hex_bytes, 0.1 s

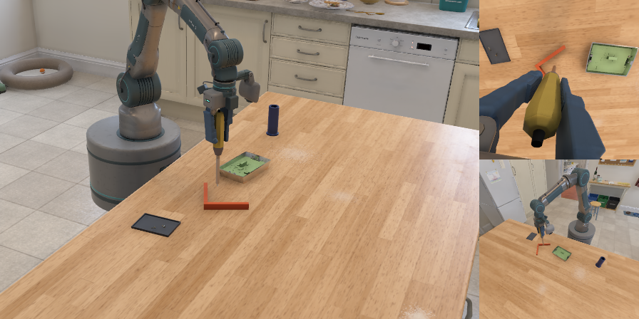R -27 713 1603, -2 100 0, 73 1 69, 30. Base. Camera 914, 1 44 90, 100 -3 0

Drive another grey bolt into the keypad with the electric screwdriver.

8559217FE80C80C7EEC5A800800800
